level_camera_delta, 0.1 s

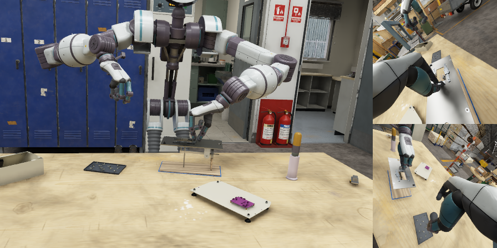R -255 258 1344, 0 100 0, 65 0 -76, 28, tips 24 25 133, 25 91 135, 8 54 93. L 66 379 1336, -12 99 -1, 98 12 14, 0, tips 23 -46 153, 26 -66 155, 8 -56 79. Base. Camera 532, 2 24 97, 100 -6 0

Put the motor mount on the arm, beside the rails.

R500500500500500500501t500499500i500499500m500500500 L500500500500500500503t500506500i499492500m500501504
